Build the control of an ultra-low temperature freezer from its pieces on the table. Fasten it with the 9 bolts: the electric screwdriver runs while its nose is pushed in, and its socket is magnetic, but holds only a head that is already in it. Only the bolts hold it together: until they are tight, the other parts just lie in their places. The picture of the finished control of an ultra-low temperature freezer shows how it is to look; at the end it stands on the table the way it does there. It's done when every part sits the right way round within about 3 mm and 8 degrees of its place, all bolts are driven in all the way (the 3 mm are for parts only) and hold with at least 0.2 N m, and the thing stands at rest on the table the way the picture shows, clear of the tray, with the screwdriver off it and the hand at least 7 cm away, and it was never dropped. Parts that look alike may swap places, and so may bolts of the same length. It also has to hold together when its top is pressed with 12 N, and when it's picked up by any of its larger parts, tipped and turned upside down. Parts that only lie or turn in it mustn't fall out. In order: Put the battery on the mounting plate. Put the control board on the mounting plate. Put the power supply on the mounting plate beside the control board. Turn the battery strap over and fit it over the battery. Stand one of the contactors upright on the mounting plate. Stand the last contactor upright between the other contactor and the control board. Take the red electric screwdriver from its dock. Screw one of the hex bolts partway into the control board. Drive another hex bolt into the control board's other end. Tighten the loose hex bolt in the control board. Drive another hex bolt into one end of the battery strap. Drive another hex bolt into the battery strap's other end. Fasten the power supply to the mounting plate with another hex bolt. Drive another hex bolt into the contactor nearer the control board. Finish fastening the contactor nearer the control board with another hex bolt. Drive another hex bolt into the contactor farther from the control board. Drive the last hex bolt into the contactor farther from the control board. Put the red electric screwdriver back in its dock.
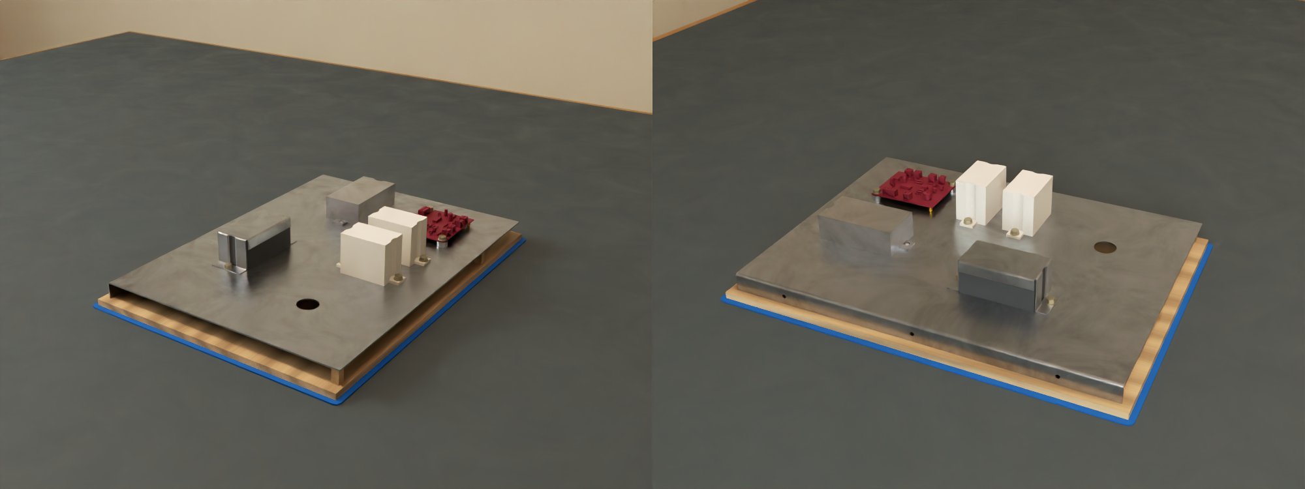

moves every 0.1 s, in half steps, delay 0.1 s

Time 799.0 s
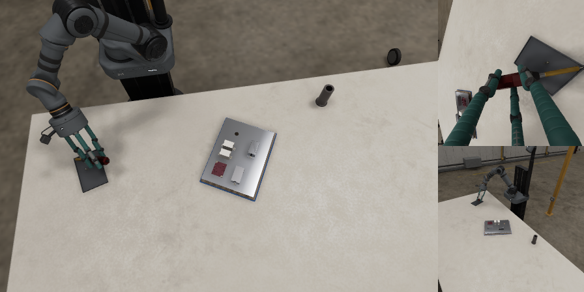C567 R391730333531577445405524479045e403638404

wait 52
R500500500
R504498499
R506494498
R506490498
R506476500
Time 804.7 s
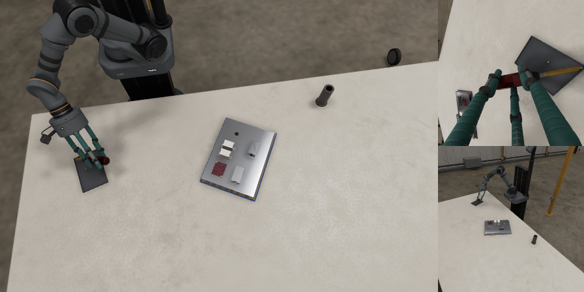C567 R391730332531577445405524479045e403638405

R507462502502498499500
R524452504507490496500
R545450506512480491500
R567454511517474485500
R583456515518472483500
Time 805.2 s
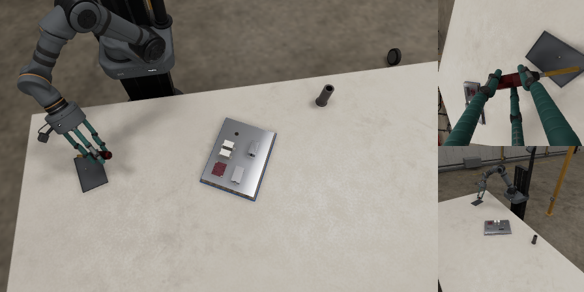C567 R400718334542579456410532471045e407633404

R593462516518472481500
R600466517517472479500
R604470516517472477500
R602474518514472475500
R600476519512474476500
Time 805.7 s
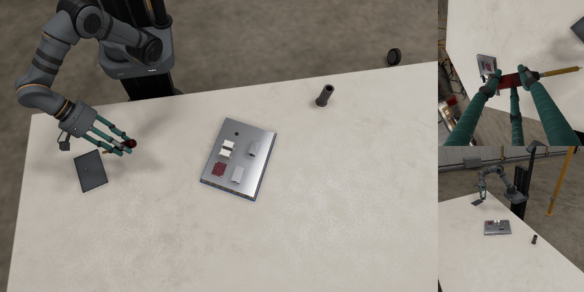C567 R426710338564575482427552456045e410634397

R601476520512476474500
R601478520512476474500
R600480519511476472500
R602480518509476473500
R602480518509478471500
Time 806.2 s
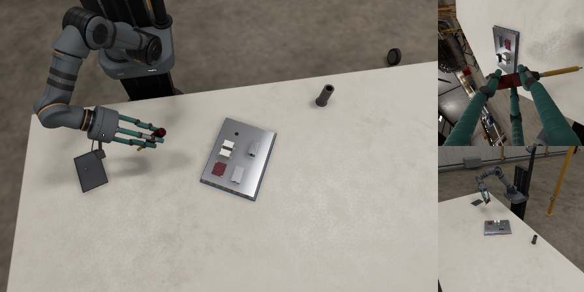C567 R453704343581558505452572449045e415637389

R600482519509480471500
R600486517508480469500
R598488517508482467500e531540463
R598488517508482467500
R596490518508484467500
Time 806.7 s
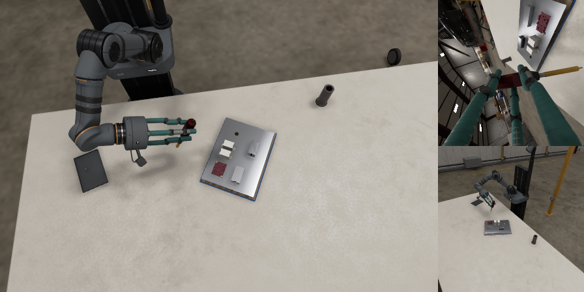C567 R480701348592531525485585449045e423646378

R593492516507486465500
R585494514507488463500
R574496513505488465500
R550506507503492474500
R526520503502496485500
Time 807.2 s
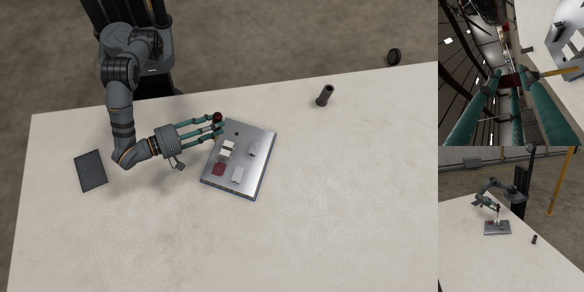C567 R501700352592502538517587454045e433659367

R508524500502500493500
R500520500
R498514501
R498508501
R500506500
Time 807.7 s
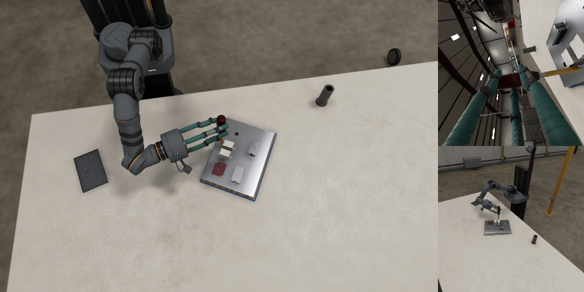C567 R502705352592498538520587455045e434664365

hold
hold
hold
hold
R500500500499500498500
hold
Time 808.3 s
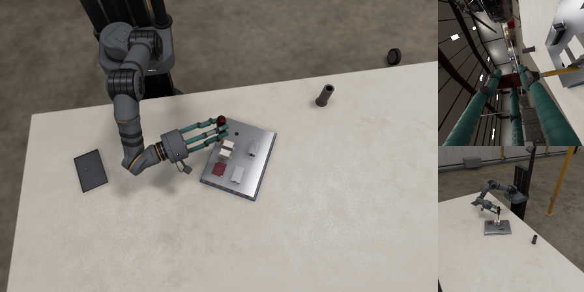C567 R502706352592498538520587454045e434664365

hold
hold
hold
hold
hold
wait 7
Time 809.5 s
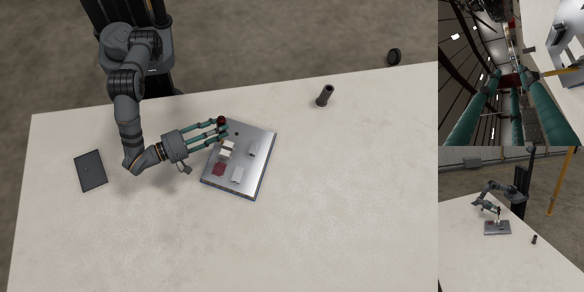C567 R502706352592498538521587454045e434664364

hold
hold
hold
hold
hold
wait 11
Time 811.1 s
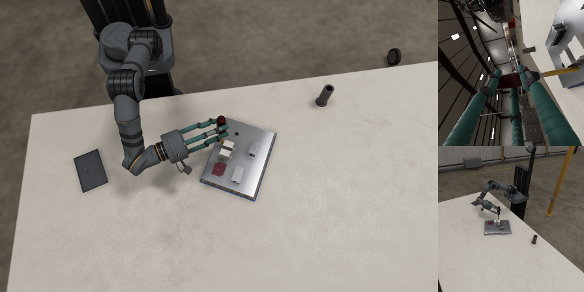C567 R502706352592498538521587454045e434664364

hold
hold
hold
hold
hold
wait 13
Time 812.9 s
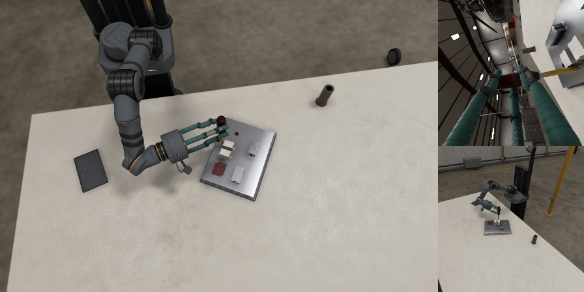C567 R502706352592498538521587454045e434664364

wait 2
R501500498
R503502497
R503504497
hold
R500502500
hold
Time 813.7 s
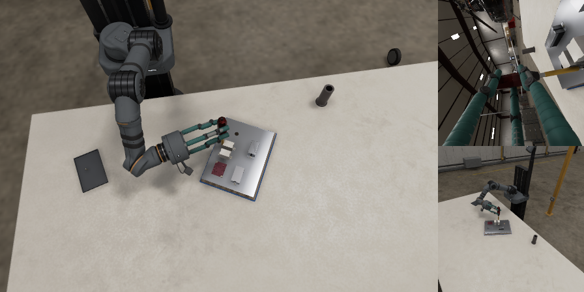C567 R503707351592498538521587454045e434665364

R500502500
R500502500
R500502500
R500502500
hold
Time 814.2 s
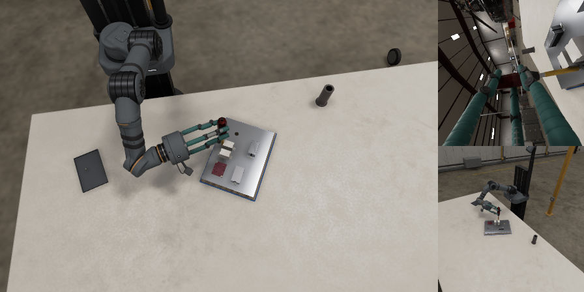C567 R503707351592498538521587454045e434666364

R500502500
hold
hold
R501500502
R501502502
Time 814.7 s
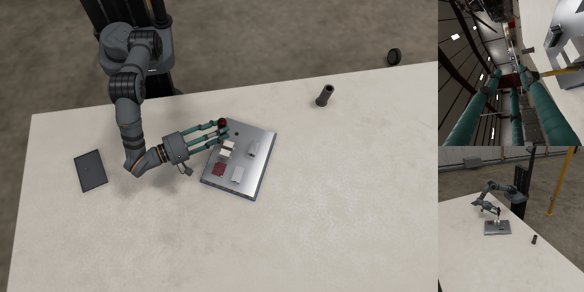C567 R503708351592498538521587454045e434666363

hold
R500500500
R500500500
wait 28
R500504500
R500506500
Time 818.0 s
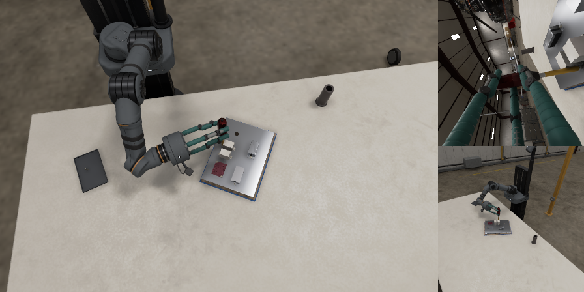C567 R503708351592498538521587454045e434667363

R500508500
R501510502
R501510502
hold
R501508502
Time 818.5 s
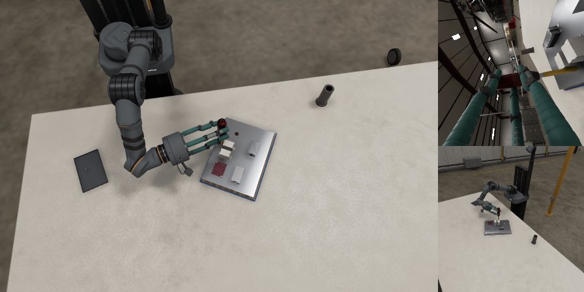C567 R503709351593497538521587455045e434667363

hold
hold
hold
hold
R501508502
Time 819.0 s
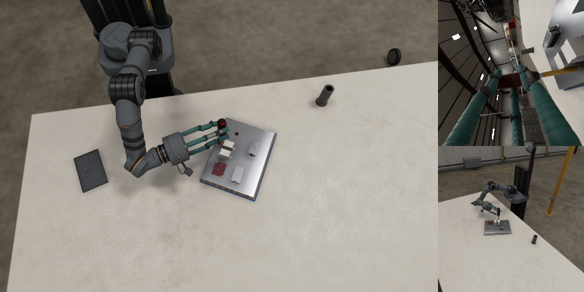C567 R503709351593497538521587454045e434668363

hold
hold
hold
hold
R500508500
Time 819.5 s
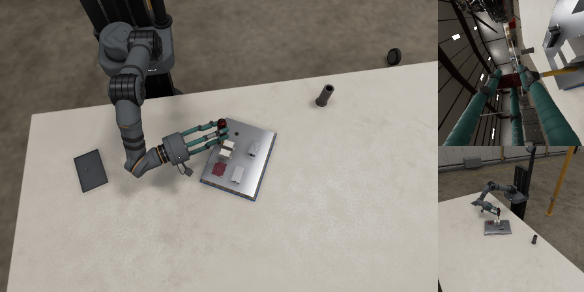C567 R503709351593497538521587454045e434668363

hold
R501508502
hold
hold
hold
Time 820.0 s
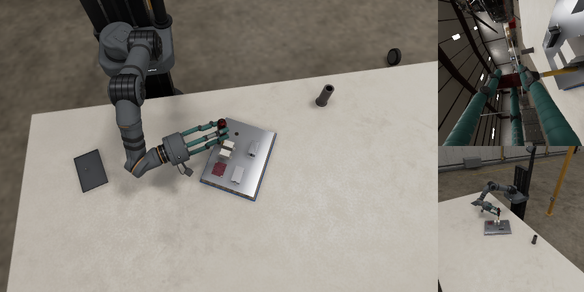C567 R503710351593497538521586454045e434668363

hold
hold
R501508502
hold
hold
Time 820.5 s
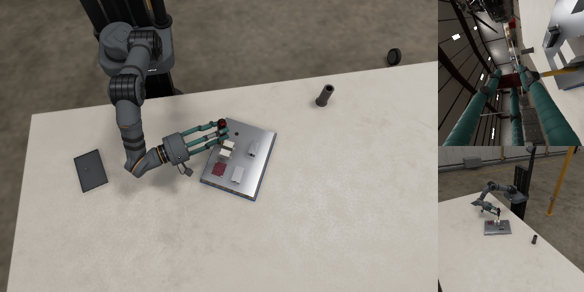C567 R503710351593497538521586454045e434668363

hold
hold
hold
R501508502
hold
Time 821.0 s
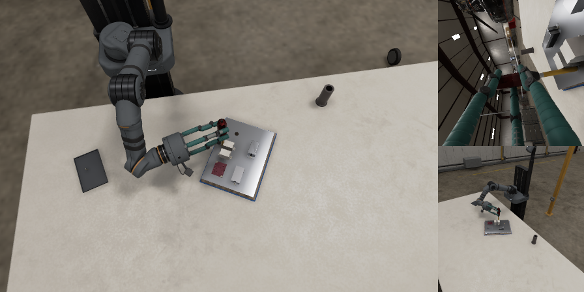C567 R503710351593497538521586454045e434668363

hold
hold
hold
hold
R501508502
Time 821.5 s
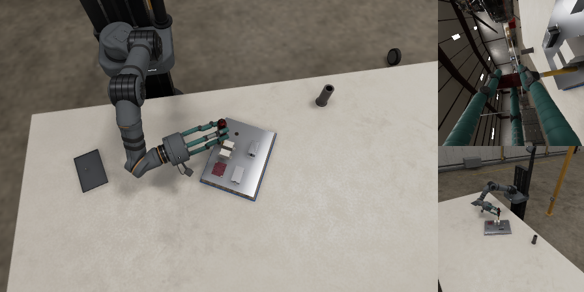C567 R503710351593497538521586454045e434668363

hold
hold
hold
hold
hold
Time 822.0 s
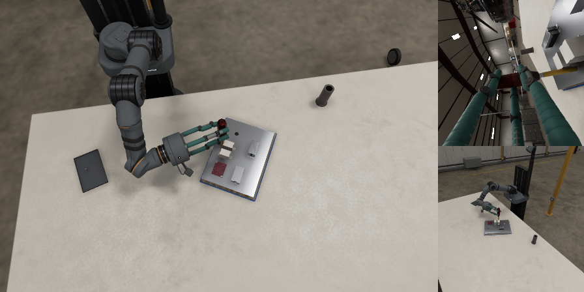C567 R503710351593497538521586454045e434668363

hold
R498508501
hold
hold
R501508502
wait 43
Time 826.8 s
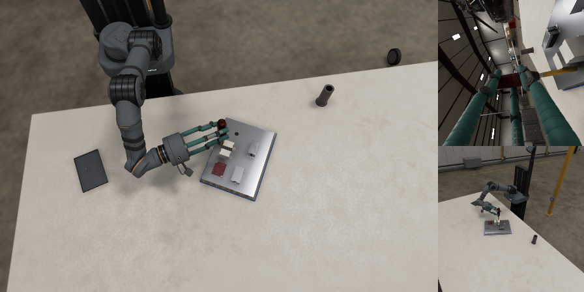C567 R503710351593497538521586454045e434668362

hold
hold
hold
hold
hold
hold
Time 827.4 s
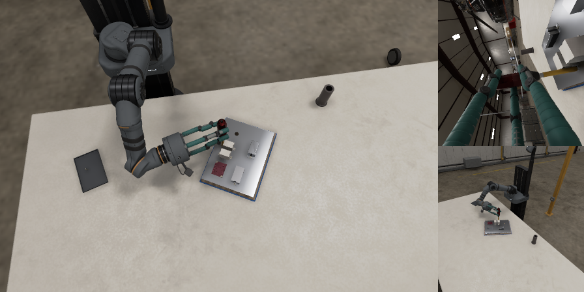C567 R503710351593497538521586454045e434668362

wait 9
R501504502
R501500502
R501496502
R498494501
R498492501
R498486501
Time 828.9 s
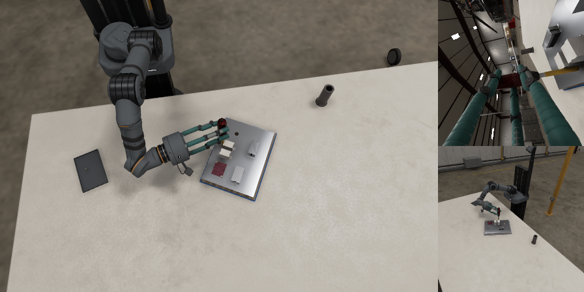C567 R503709351592498538521586454045e434667363

R496478501
R496476501
R496470499498500501500
R492466500494498502500
R473476501485496504500e488476516
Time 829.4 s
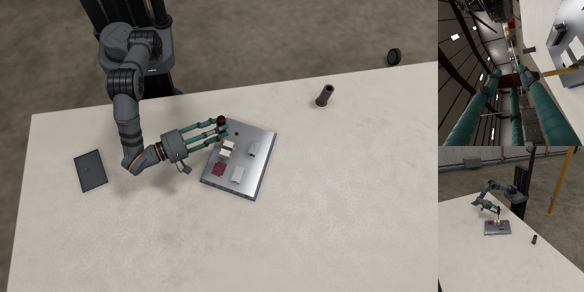C567 R502703351593499538520586453045e433661366

R454490500473492507500
R429498496463488510500
R410502495458484511500
R399504494458482511500
R395506495459480511500
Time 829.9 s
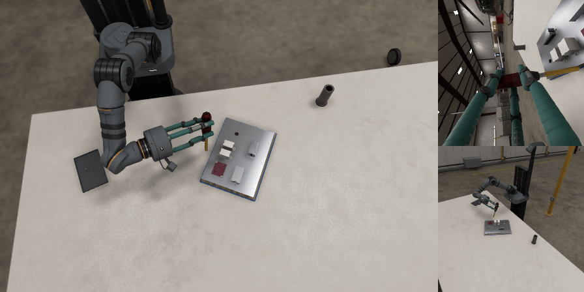C567 R485701351588520544518570431045e424653368

R395506495463478510500
R395506495465476509500
R396508497467474507500
R398508497469474506500
R397508495471472508500
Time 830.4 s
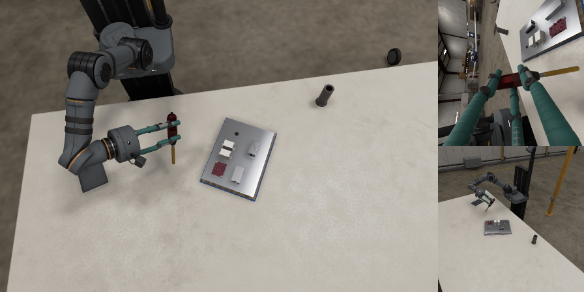C567 R457703350575544550529546416045e411647366

R397508495471470508500
R395510495472470505500
R396510497476470504500
R396510497477468506500
R396510497479466506500
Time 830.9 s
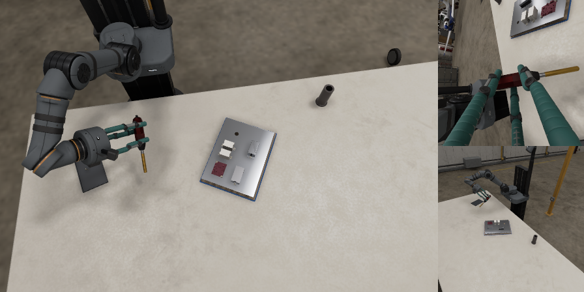C567 R432705348559560554547529417045e401645364

R398512497481466505500
R395514495483466505500
R397514495485466506500
R397514495485464506500
R398514497487462506500
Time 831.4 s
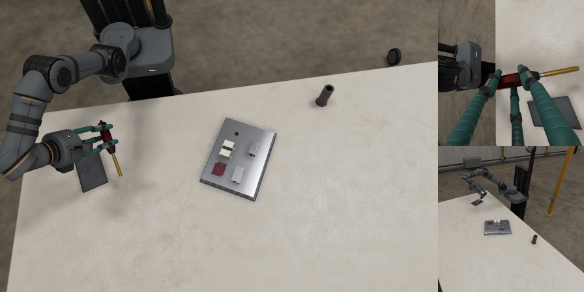C567 R404709347538572558570518431045e389646362

R396516497489462505500
R395518495491460505500
R397518495493460504500
R399520496497460505500
R398522497497458505500
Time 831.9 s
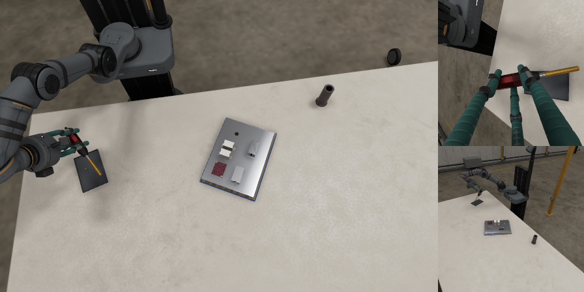C567 R373714346511579560591516462045e378652359

R399524494499456504500
R403526495502456506500
R415530494503458505500
R430532494505462505500
R449534495505470503500
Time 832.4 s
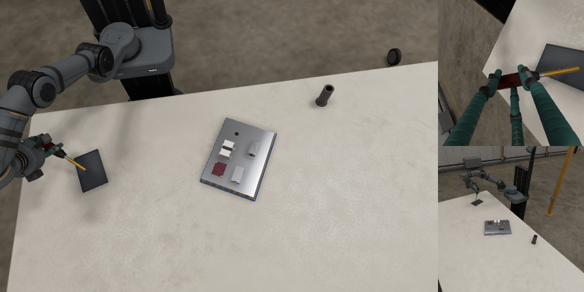C567 R348721345484578561598520500045e374656356

R468534496503478503500
R485528498
R496518499
R500512500499500498500
R502506499
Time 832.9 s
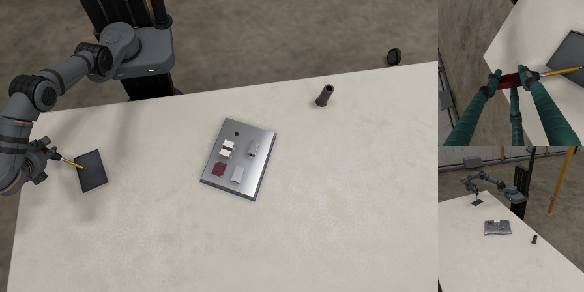C567 R342729344475576560597522513045e374658355

R502504499
hold
hold
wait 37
R500502500
R502504499
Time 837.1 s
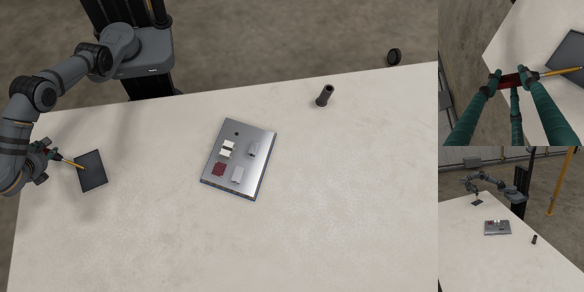C567 R342730344475576560597521514045e374658355

hold
R502500499
R502500499
R502500499
R504500499
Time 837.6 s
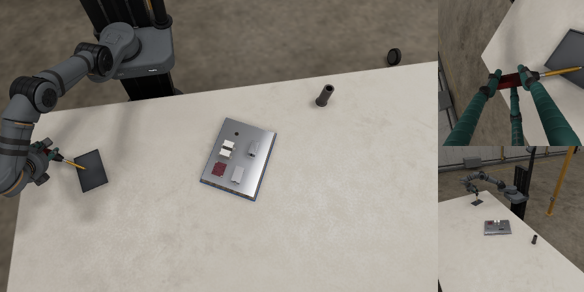C567 R342731344475576560597521514045e374659355

R506500498
R510500497
R511500495
R512498492501500502500
R516498490
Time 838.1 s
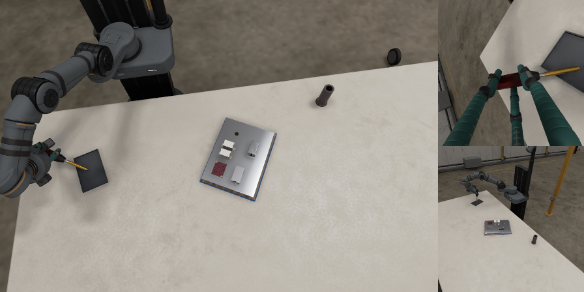C567 R345731343475576560597521513045e376659354

R519498487
R523500486
R524500487
R522500488
R523500486
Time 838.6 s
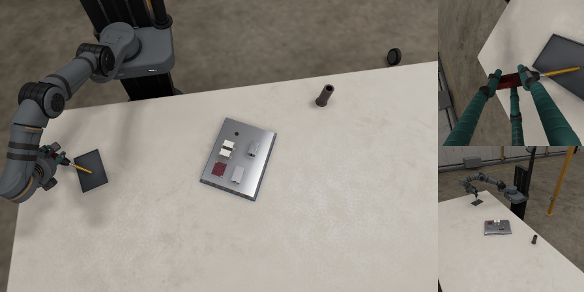C567 R351731340475576560597521513045e379662352

R523500486
R523500486
R523500486
R524500487
R522500488
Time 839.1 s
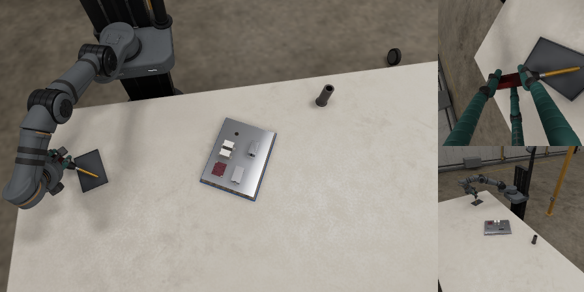C567 R357731336475576560597521513045e384666349

R520500488
R519500487
R516500490
R512500492
hold
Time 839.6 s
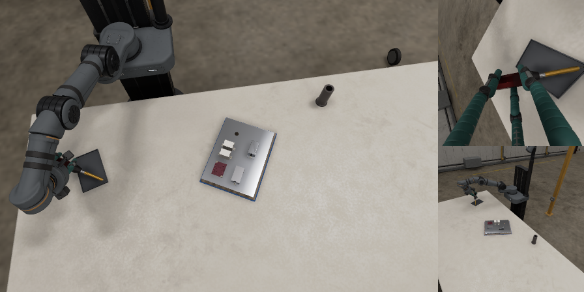C567 R361731333475576560597521514045e387670347

R500498500
R496498501
R497498503
R499498502
hold
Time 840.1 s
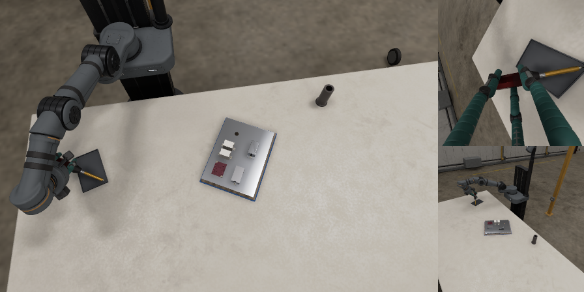C567 R361731333475576560597522514045e387670347

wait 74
R500498500
hold
R502500499
R504500499
R506500498
